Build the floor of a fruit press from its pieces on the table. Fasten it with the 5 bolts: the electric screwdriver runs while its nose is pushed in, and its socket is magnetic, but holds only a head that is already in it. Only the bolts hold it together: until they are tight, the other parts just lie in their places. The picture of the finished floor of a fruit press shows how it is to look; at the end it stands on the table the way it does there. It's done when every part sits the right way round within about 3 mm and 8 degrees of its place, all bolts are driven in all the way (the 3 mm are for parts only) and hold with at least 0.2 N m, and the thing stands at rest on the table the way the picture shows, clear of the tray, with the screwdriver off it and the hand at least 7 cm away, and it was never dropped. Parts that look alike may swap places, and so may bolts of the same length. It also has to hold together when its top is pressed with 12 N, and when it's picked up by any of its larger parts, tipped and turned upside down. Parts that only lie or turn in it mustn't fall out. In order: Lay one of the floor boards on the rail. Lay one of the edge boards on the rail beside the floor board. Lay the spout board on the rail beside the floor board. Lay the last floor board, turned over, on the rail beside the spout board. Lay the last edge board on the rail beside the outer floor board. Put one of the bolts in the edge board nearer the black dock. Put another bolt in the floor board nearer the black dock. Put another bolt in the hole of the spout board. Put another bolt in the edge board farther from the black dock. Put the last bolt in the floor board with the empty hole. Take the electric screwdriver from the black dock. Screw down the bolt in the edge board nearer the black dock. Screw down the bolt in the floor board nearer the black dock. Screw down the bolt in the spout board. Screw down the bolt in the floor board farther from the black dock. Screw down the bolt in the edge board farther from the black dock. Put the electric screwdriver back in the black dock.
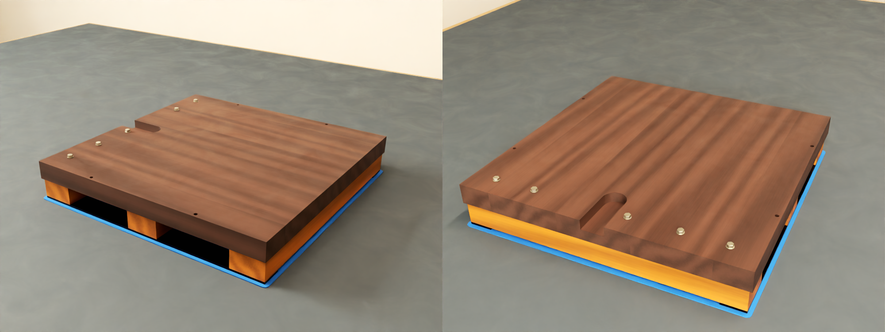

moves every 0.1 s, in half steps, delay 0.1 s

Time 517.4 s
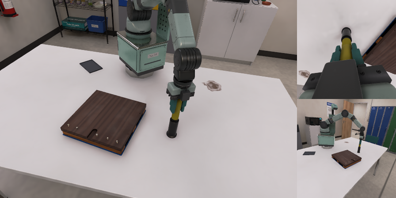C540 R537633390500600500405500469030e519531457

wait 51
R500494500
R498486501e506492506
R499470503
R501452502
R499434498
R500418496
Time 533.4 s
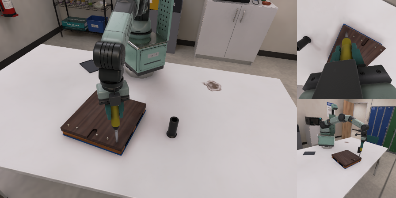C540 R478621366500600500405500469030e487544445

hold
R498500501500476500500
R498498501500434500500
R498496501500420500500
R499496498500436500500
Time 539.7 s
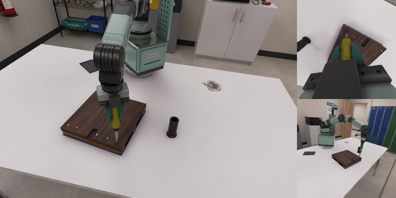C540 R478623366500600500405500469030e486545445

hold
hold
hold
hold
hold
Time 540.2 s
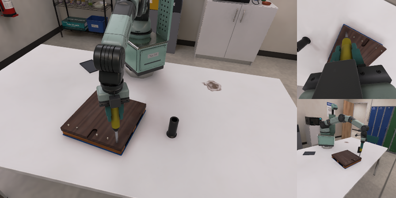C540 R478623366500600500405500469030e486545445

hold
R500512500
hold
hold
hold
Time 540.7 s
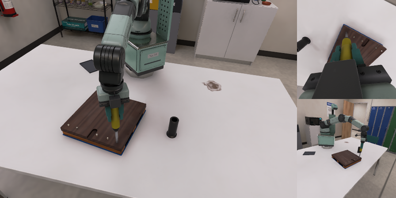C540 R478623366500600500405500469030e486546445

hold
R498510501
hold
R498510501
hold
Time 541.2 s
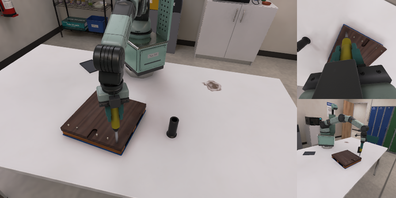C540 R478623366500600500405500469030e486545445

hold
R500510500
hold
hold
hold
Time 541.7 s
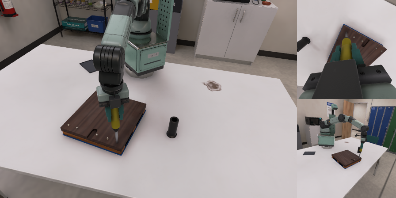C540 R478624366500600500405500468030e486545445

hold
hold
hold
hold
hold
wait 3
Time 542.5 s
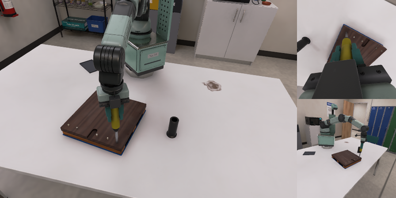C540 R478624366500600500405500469030e486545445

R498506501
R499500498
R499494498
R500488500
R496478500
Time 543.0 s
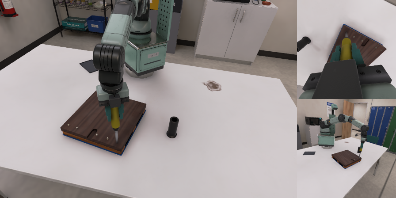C540 R478622366500600500405500469030e486545445

R489464502
R477468505
R462482507
R456496508
R468506505
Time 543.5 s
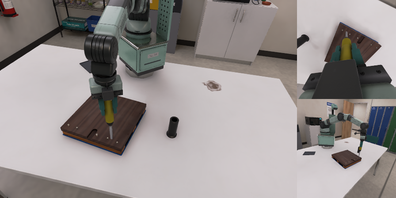C540 R470617368500600500405500469030e482542447

R485508502
R494504501
hold
hold
hold
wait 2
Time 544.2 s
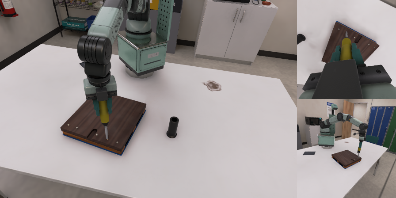C540 R468618368500600500405500469030e481542447

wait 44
R499502506
R500506512
R499508510
R500506504
R500504500
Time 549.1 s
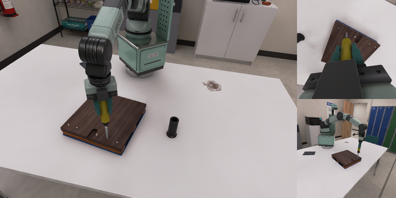C540 R468620370500600500405500469030e481540447

R500504500
R500504500
R498506501
R498508501
R500508500
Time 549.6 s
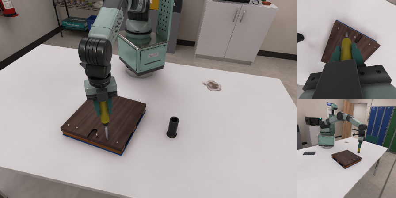C540 R468620370500600500405500469030e481540447

hold
hold
hold
hold
hold
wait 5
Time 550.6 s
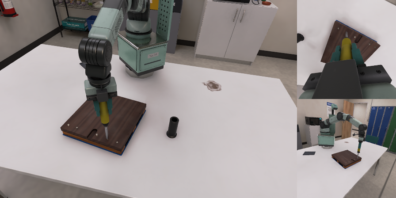C540 R468620369500600500405500469030e481541447

R501504502500472500500e504500500
R500502504500430500500
R500500504500420500500
R498500501500438500500
R499500498500474500500
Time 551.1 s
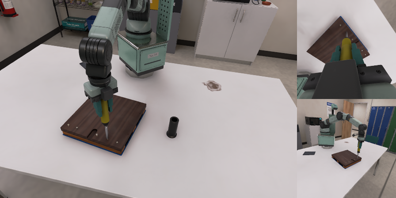C540 R468620370500600500431499428030e480540448

R499500498500514500500
R501500497500554500500
R501500497500582500500
R501500497500598500500
R502500499500604500500
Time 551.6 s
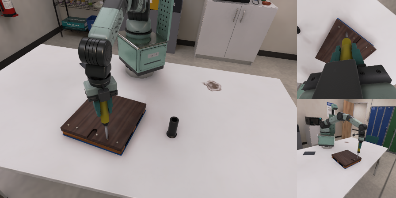C540 R468620369500600500404500473030e482541447

R501500502500588500500
R500502504500564500500
R500500504500524500500
R499500503500486500500
R497502499500448500500
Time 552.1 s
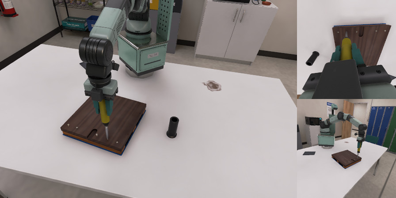C540 R468620370499600500401499514030e484540447

R499502498500416500500
R499502498500426500500
R499504498500468500500
R499504498500492500500
hold
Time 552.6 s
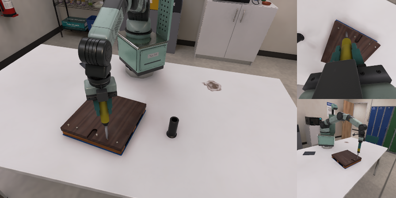C540 R468620370500600500405500469030e481541447

hold
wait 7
R502502499500480500500
R503502501500440500500
R504500502497420499500
R501500502499434498500
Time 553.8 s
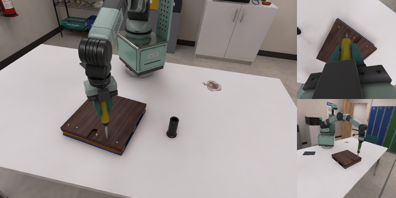C540 R468620370499600500418500443030e480540448

R498500501500466500500
R498500501500506500500
R497500499500546500500e513500499
R496500498500578500500
R498500497500596500500
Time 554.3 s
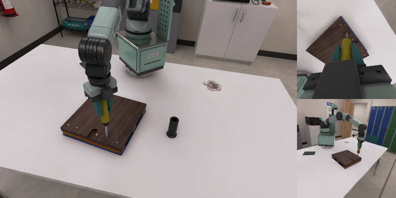C540 R468620370500600500417500444030e481540447

R501500497500604500500
R502498496501594502500
R501498497498568501500
R502498499497532499500
R503498501497492499500
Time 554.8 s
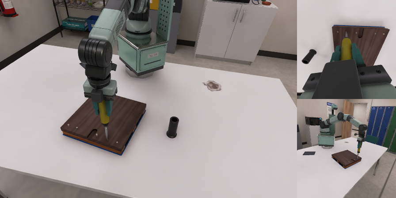C540 R468621370499600500402499519030e484541447

R503498501500456500500
R500498500499422498500
R498500501499422498500
R500502500499458498500
hold
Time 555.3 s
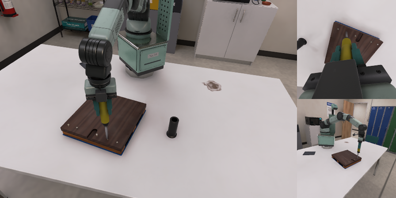C540 R468621370500600500404499470030e481540447

hold
hold
hold
hold
hold
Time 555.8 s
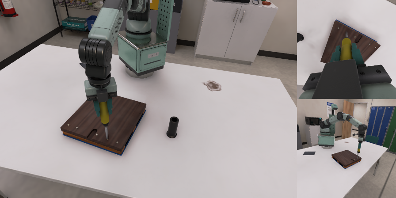C540 R468621370500600500405500469030e481540447

hold
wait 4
R499506498
R499508498
R502510499
R502510499
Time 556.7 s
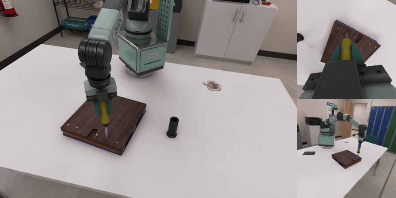C540 R468621370500600500405500469030e481541447

R502512499
R502512499
hold
hold
R502510499
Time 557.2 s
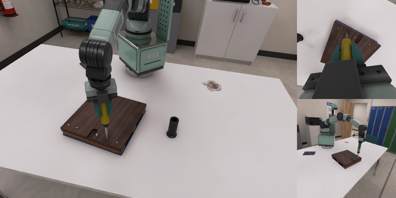C540 R468622370499600500405499469030e482541447

hold
R502512499
hold
hold
hold
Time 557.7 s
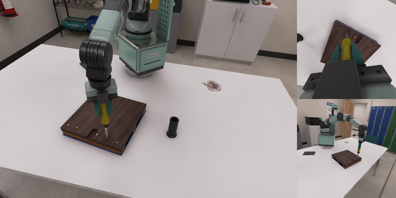C540 R468622370499600500405499469030e482541447

hold
R500512500
hold
hold
hold
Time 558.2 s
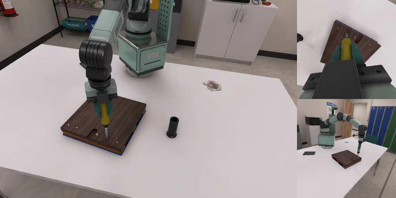C540 R468622370500600500405500469030e481541447

hold
hold
hold
hold
hold
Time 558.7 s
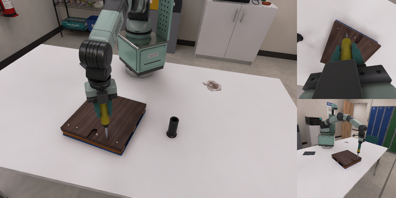C540 R468622370500600500405500469030e481541447

hold
R502510499
R502512499
hold
hold
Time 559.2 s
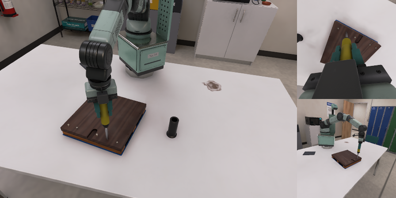C540 R468623370499600500405500469030e482542447

hold
hold
R500512500
hold
hold
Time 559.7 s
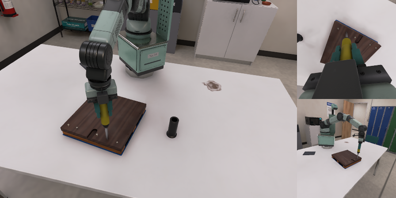C540 R468623370500600500405500469030e481542447

R502512499
hold
hold
hold
hold
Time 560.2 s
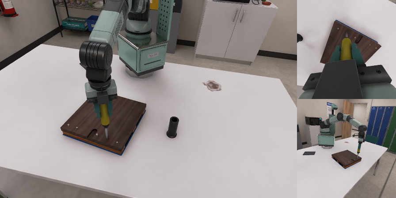C540 R468623370499600500405500469030e481542447

R502512499
hold
hold
R500512500
hold
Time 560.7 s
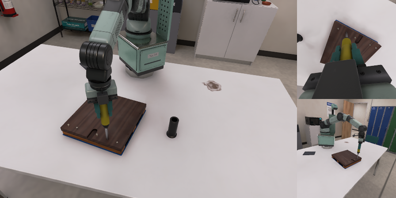C540 R468623370499600500405500469030e481542447

hold
R502512499
hold
hold
hold
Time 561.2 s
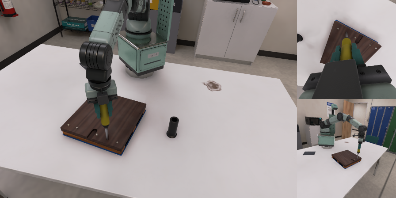C540 R468623370499600500405500469030e481542447

hold
hold
hold
hold
hold
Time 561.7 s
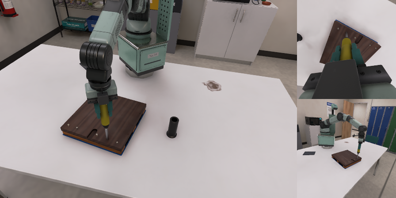C540 R468624370499600500405500469030e481542447

hold
hold
hold
hold
hold
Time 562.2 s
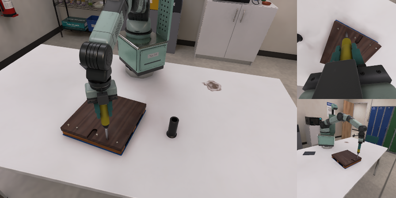C540 R468624370499600500405500469030e481542447

hold
hold
R502508499
R502502499
R502496499
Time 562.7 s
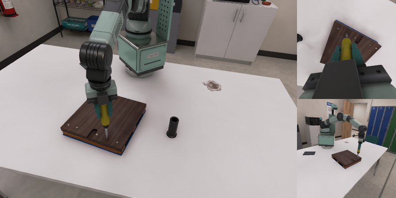C540 R468623370499600500405500469030e481542447

R502490499
R500482500
R498466501
R488464503
R471478506
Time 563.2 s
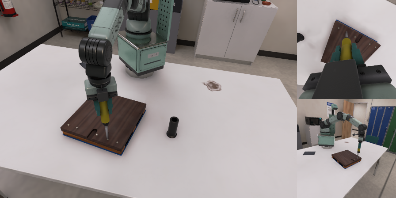C540 R467618370500600499405500469030e481538448

R459492506
R456496506
R464502506
R479506504
R491508501501500502500
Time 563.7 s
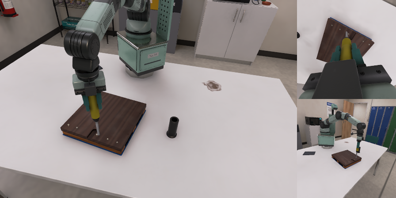C540 R458617372500600500405500469030e476539449

hold
hold
R500496500
hold
hold
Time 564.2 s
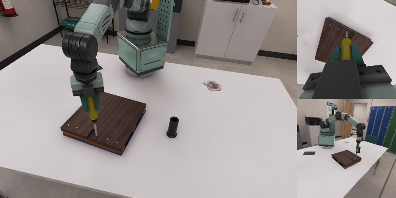C540 R457618372499600500405499469030e476539449

hold
hold
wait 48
R499498503
R498502508
R496504512
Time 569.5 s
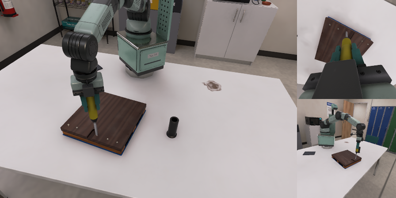C540 R457618372499600500405499469030e476538449

R496506512
R497506507
R498506501
R498504501
R498502501
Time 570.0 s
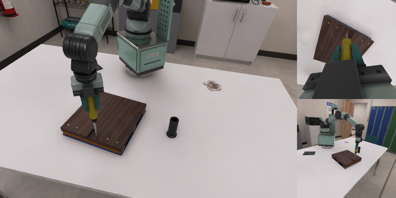C540 R456620374499600500405499469030e475537449

R500504500e506502499
hold
R500506500
R500506500
hold
hold
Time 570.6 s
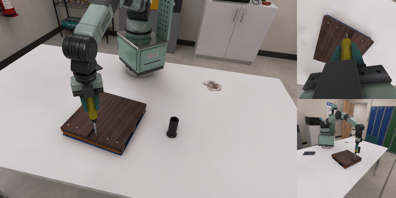C540 R456620374500600500405500469030e476538449

hold
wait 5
R500504500500496500500
R501502502500464500500
R504500502500424500500
R502500503500422500500
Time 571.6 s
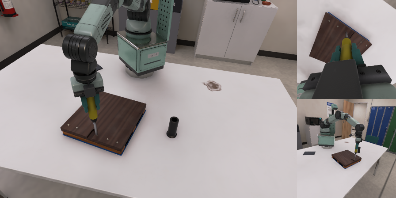C540 R456620374499600500417500444030e475537450

R498500501499444498500
R497498499499484498500
R497498499502524499500
R499498498500560500500
R498498497500588500500
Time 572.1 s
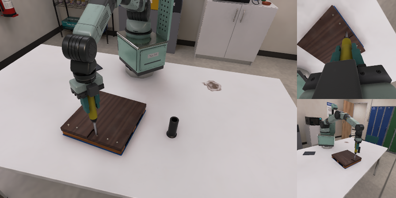C540 R456621374500600500418500443030e474537450

R500498496501600502500
R501498497501600502500
R502498499498582501500
R503498501498556501500
R503498501498516501500
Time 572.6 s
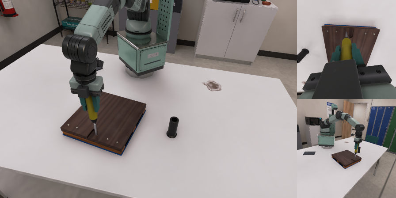C540 R456621374499600500402499519030e478538449

R501498502497478499500
R498498501499440498500e494498501
R500498500499416498500
R500500500500436500500
R499500498500474500500
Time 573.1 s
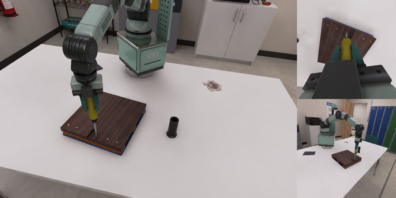C540 R456621374500600500404499471030e477537449

R499502498
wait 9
R500502500
R500504500
R500506500
R500508500
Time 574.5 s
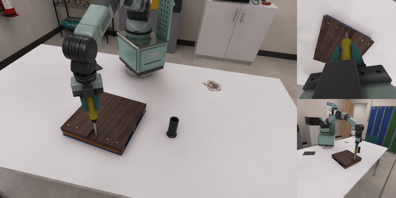C540 R456621374500600500405500469030e476538449

R500510500
R500510500
R500510500
R500510500
hold
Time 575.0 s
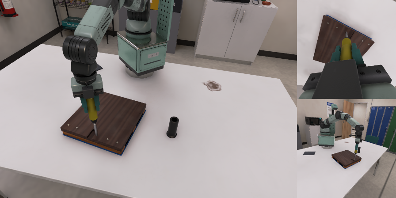C540 R456622374500600500405500469030e476538449

R500510500
hold
hold
R500510500
hold
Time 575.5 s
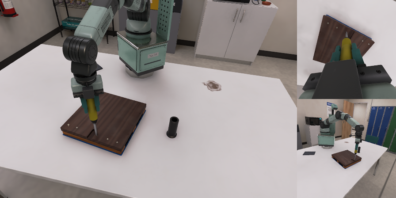C540 R456622374500600500405500469030e476538449

hold
R500510500
hold
hold
hold
